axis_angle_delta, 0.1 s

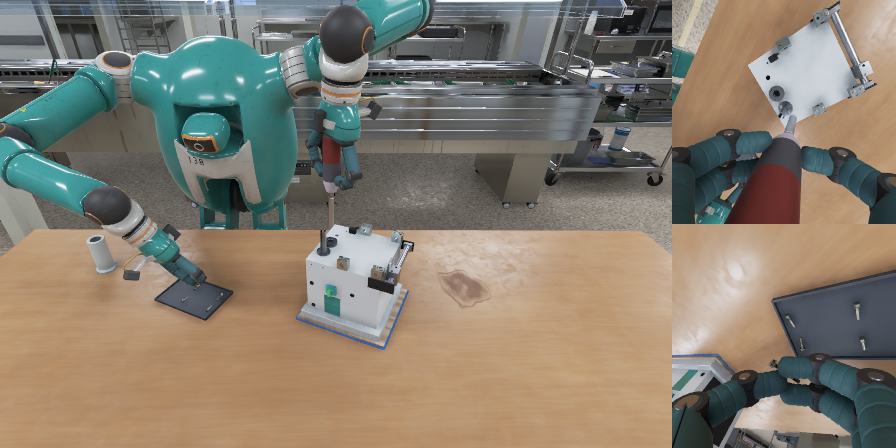R 451 32 75, -11 52 -85, -64 -69 -34, 0, tips 0 -6 128, 12 4 129, -12 4 130. L 463 315 320, -13 -8 -99, 83 54 -15, 21, tips 0 20 129, 12 -17 130, -12 -21 129. Base. Camera 1057 323 607, -84 0 -54, 0 100 0

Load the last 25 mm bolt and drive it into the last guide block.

right position: 0.9 3.0 1.5; rotation: 0.61 -0.40 0.68 21.2; thumb: 0.0 0.0 0.0; index: 0.0 -0.1 0.0; middle: 0.0 -0.1 0.0
left position: 1.7 -4.7 0.1; rotation: -0.77 -0.60 0.22 0.3; gripper: 0.6; thumb: 0.0 -1.2 -0.7; index: 0.0 1.2 -0.7; middle: 0.0 1.0 -0.6
base: 0.0 0.0 0.0
